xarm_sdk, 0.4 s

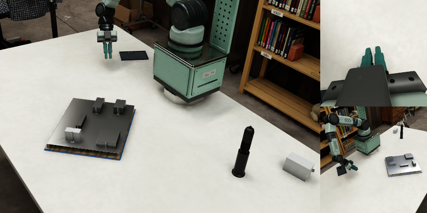R 181 -372 842, 25 52 -82, 90 -43 1, 10. Camera 1040 1032 1687, -54 -62 -57, -78 62 7
arm.set_servo_cartesian([181.5, -372.0, 842.2, 179.6, -35.0, 64.7])
arm.set_gripper_position(91)

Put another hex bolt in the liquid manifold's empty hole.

arm.set_servo_cartesian([104.8, -425.4, 840.3, 179.8, -44.3, 68.8])
